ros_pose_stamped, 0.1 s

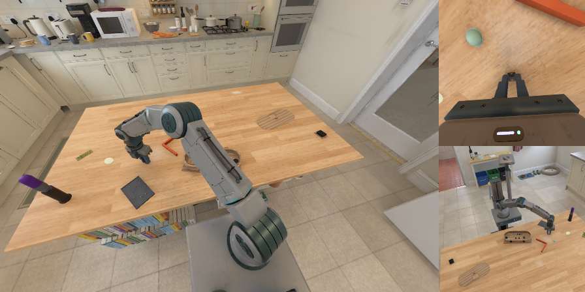R 555 394 26, 0 0 -100, -51 -86 0, 17. Base. Head -15 49. Camera -1 130 679, 64 -17 -75, -26 -97 0
pose: {position: {x: 0.5552, y: 0.3939, z: 0.0257}, orientation: {x: -0.964, y: 0.266, z: 0.001, w: 0.001}}
gripper: {position: 0.0166}
base: {forward: 0.0000, left: 0.0000, turn_left: 0.000}
head: {pan: -0.265, tilt: 0.848}

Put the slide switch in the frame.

pose: {position: {x: 0.5506, y: 0.3851, z: 0.0545}, orientation: {x: -0.957, y: 0.291, z: -0.004, w: 0.001}}
gripper: {position: 0.0000}
